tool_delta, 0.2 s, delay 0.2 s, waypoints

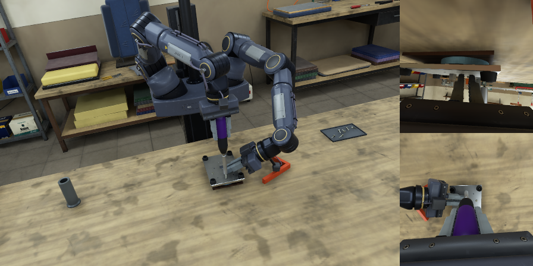R 11 483 811, 0 100 -1, -97 0 -23, 32. L 22 645 842, -86 50 11, -12 0 -99, 8. Base. Camera 688, -6 50 86, 99 12 0

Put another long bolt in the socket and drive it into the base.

R500500497501499500468 L502499502500499500501 B501500500
